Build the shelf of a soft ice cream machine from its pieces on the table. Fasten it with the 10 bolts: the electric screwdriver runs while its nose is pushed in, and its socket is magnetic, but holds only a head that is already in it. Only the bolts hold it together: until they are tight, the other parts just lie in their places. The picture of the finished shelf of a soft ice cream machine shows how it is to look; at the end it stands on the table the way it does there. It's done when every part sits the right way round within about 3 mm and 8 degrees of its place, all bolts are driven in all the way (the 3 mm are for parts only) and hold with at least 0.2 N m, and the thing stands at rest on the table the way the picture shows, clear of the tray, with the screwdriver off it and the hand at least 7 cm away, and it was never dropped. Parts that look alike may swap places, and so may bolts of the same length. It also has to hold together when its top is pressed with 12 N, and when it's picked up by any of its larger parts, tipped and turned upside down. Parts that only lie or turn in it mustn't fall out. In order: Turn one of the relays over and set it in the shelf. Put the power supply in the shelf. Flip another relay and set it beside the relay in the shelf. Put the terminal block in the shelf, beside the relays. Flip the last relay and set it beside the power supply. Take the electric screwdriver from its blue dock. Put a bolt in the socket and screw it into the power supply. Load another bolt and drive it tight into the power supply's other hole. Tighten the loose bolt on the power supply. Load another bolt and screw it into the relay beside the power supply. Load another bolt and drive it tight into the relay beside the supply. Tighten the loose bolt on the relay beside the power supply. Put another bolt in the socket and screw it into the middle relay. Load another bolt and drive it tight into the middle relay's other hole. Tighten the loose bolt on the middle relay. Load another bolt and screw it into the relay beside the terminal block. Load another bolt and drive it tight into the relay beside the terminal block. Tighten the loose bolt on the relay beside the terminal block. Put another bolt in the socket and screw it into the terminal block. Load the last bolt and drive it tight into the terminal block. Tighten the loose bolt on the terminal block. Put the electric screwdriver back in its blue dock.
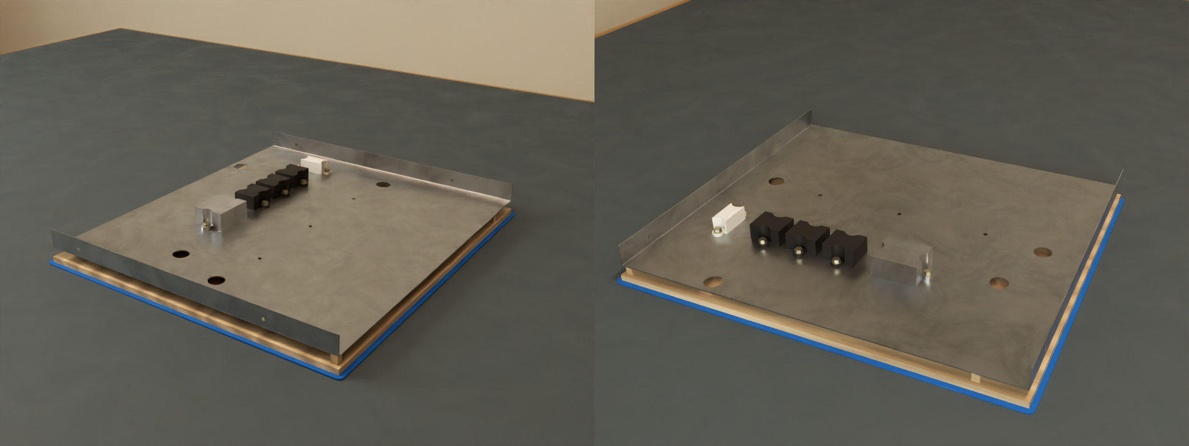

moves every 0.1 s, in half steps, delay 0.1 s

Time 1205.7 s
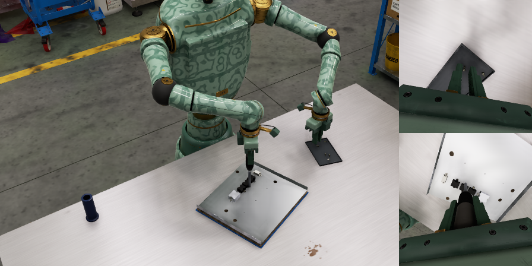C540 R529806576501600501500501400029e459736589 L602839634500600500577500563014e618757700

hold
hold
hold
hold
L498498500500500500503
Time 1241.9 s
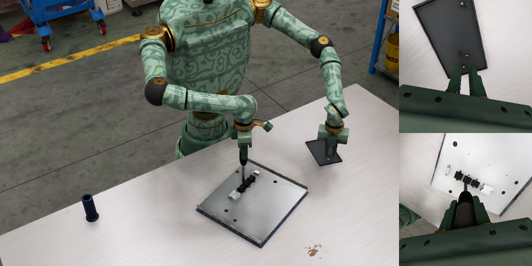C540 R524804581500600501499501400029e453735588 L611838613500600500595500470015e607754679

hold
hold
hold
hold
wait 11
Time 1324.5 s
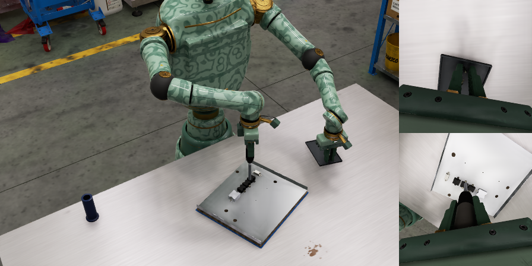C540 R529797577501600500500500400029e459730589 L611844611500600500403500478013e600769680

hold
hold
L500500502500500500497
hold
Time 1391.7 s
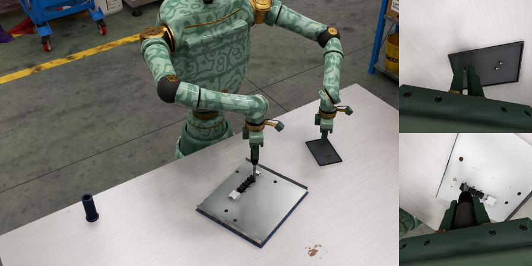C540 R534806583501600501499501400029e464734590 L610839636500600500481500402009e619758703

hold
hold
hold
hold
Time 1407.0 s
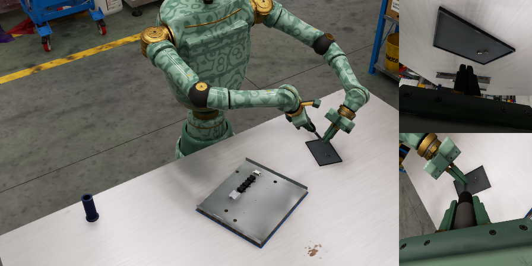C540 R588799613550582529508529405029e489751603 L606832625442574467549500413002e617768708

L496496500
L496496500
L498496500
hold
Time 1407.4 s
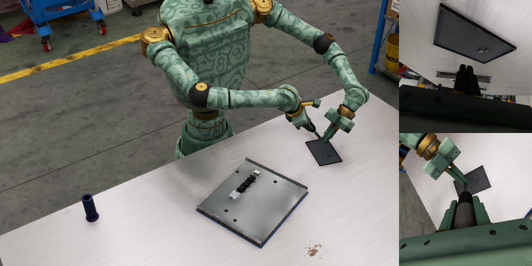C540 R588799613550582529508529405029e489751603 L606831624442574467549500413002e617768708

hold
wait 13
L496496500
L496492498
L494490498
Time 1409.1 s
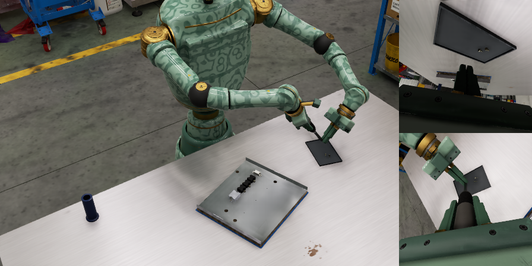C540 R588799613549582529507529405029e489750603 L606831624442574467549500413002e617768709

L494490498
L494492498
R502502502500500498500 L494490496
hold
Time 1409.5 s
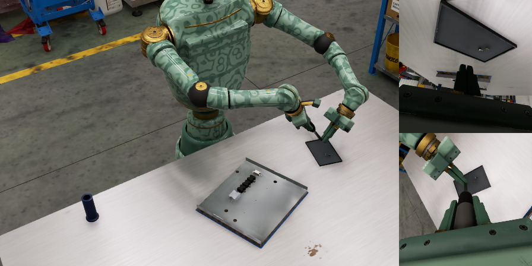C540 R588799613549582529508529405029e488750603 L605830624442574467550500413002e617767709

hold
L496496498
L500500500
L500500502
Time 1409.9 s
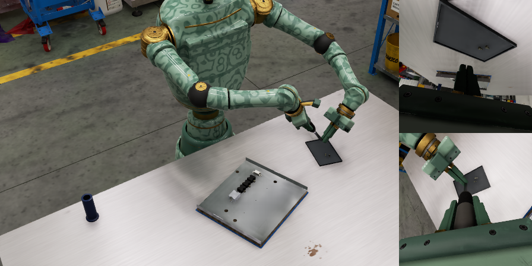C540 R588799613550582529508529405029e488750603 L605830624442574467550500413002e617767708

L500502502
hold
L500500500
hold
hold
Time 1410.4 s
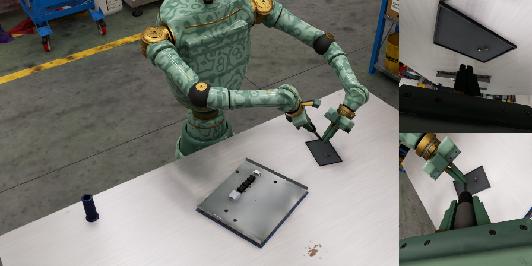C540 R588799613550582528507529404029e489751603 L606830624441574467549500413002e617768708

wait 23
L498500500500500500515
L498500500500500500508
hold
hold
R496496500 L502500502
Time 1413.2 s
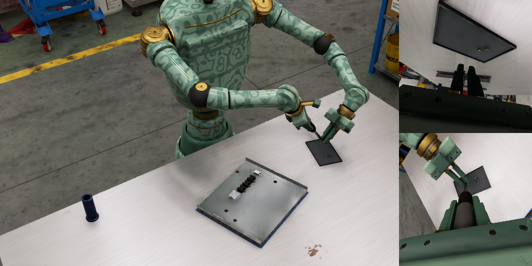C540 R588799613550582529508529405029e489751603 L606831624441574467549500413009e617768708

R490486497 L508512507
R479478491500500502500 L512520507498504494506
R453480479495500510500 L510516501498520474500
R426488465491500517500 L509510493497536454500
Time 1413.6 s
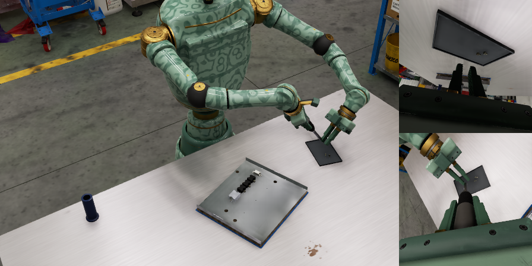C540 R586797612549582529507529405029e486749601 L607833625442575467548499412015e616768707

R410492460486500523500 L505502486498544446500
R406496460486500525500 L503496484500548446500
R404496462486500525500 L503494484505550448500
R402494460486500525500 L505496486509552451500
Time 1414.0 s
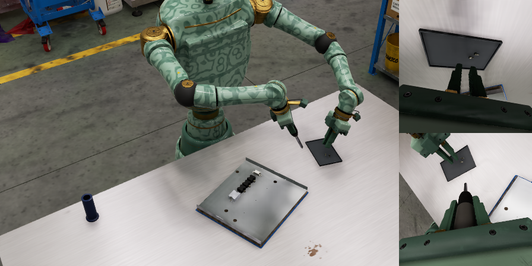C540 R568795604536591521503521402029e476742595 L609834622465592480515485402015e617763701

R405494458486500527500 L503502486513552453500
R405496458484498527500 L503510486515548459500
R403496456484498525500 L503518490512532475500
R407500458486500525500 L500520496507514488500
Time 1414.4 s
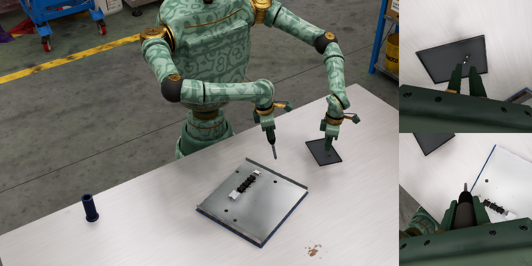C540 R547795595518598510501510401029e466733590 L610835619495600496473495404015e613757689

R422512465489500521500 L500512500
R442524474491500515500
R469530488495500510500
R488526495
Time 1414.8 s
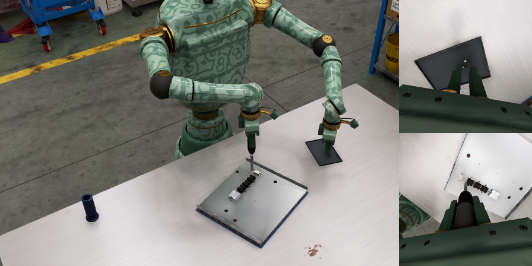C540 R530797588503600502500502400029e458729589 L610838618500600500466500406015e611757686

R498514502
R500502502
hold
hold
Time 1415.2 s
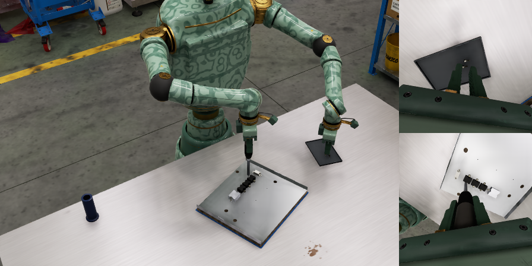C540 R529801587501600501500501400029e458731589 L610838618500600500467499406015e611757686

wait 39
R498500500
R498504500
R498506500
R500506500
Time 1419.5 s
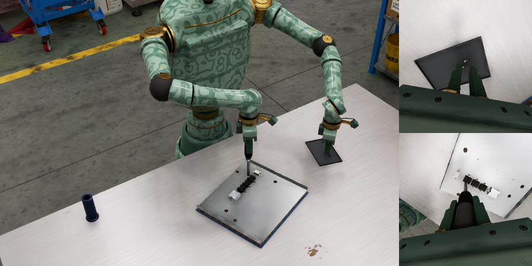C540 R529802587501600501500501400029e458731589 L610838618500600500467499406015e611757686

R500504502
R498504502
R498504502
R498502502
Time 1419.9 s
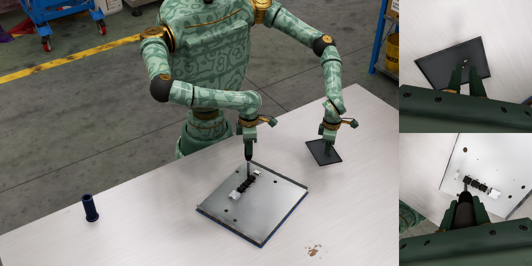C540 R529804587501600501500501400029e458732589 L610838618500600500467499406015e611757686

R498502502
R498504500
R498504500
R498502500
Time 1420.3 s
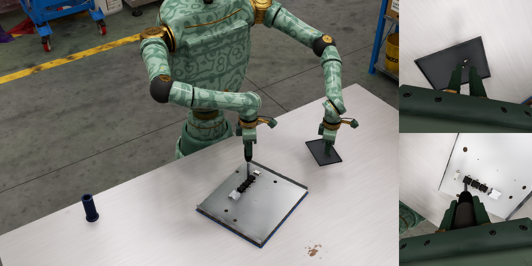C540 R529805587501600501500501400029e458733589 L610838618500600500467499406015e611757686

R500502502498500502500
R500498500500500500500
R498498500500500500500
hold
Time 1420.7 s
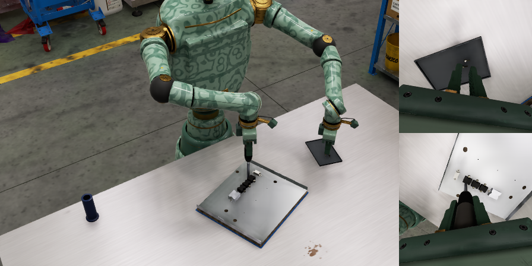C540 R529805587501600502500502400029e458733589 L610838618500600500467499406015e611757686

hold
hold
hold
hold
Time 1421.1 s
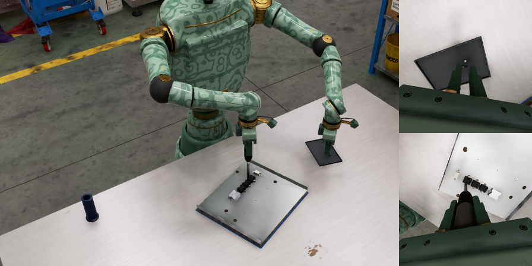C540 R529805587501600501500501400029e458733589 L610838618500600500467499406015e611757686

hold
hold
hold
hold
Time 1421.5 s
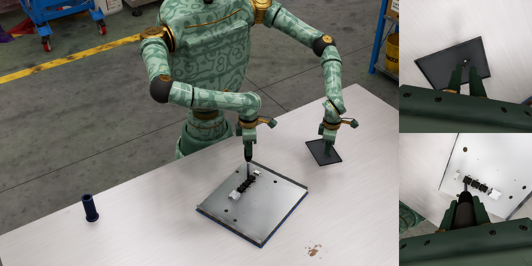C540 R529805587501600501500501400029e458733589 L610838618500600500467499406015e611757686

hold
hold
hold
hold
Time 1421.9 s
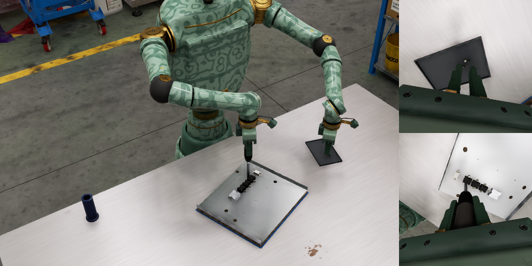C540 R529805587501600501500501400029e458733589 L610838618500600500467499406015e611757686

hold
hold
hold
hold
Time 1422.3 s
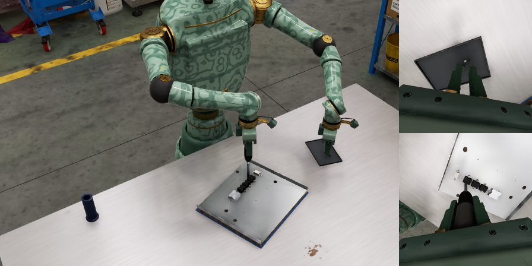C540 R529805587501600501500501400029e458733589 L610838618500600500467499406015e611757686

hold
hold
hold
hold
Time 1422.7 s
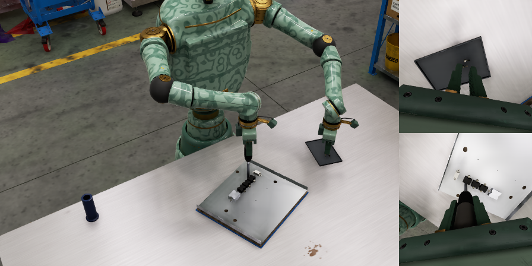C540 R529805587501600501500501400029e458733589 L610838618500600500467499406015e611757686

hold
hold
hold
R498500500
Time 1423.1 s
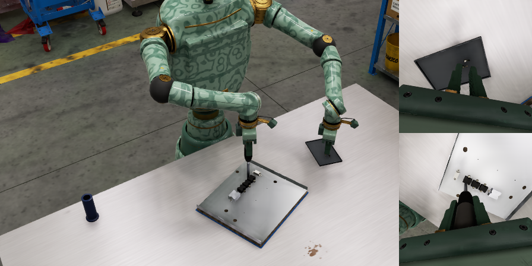C540 R529805587501600501500501400029e458733589 L610838618500600500467499406015e611757686

R498504502
R500508502
R500508500498500502500
R498506500
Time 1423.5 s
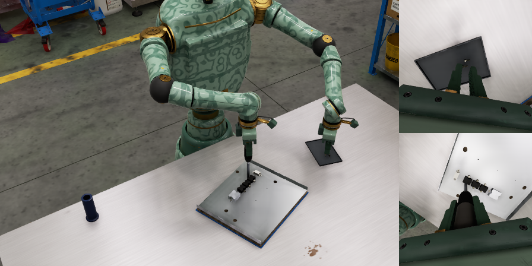C540 R529805587501600501500501400029e458733589 L610838618500600499467499406015e611757686

R498506500
hold
hold
hold
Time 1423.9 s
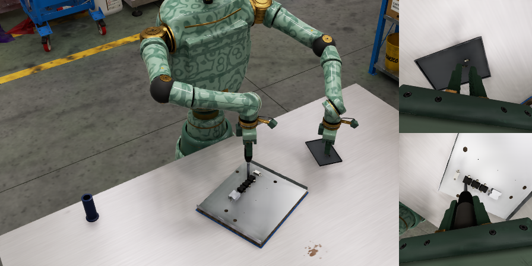C540 R529806587501600501500501400029e458733589 L610838618500600500467499406015e611757686

R498506500
R498508500
hold
R498508500
